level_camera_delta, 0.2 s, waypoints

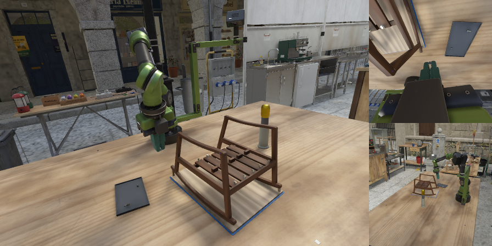R -104 262 528, -6 96 27, -84 10 -54, 6. Camera 416, -3 35 94, 100 9 0

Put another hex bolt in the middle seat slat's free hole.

R538479526481494485494
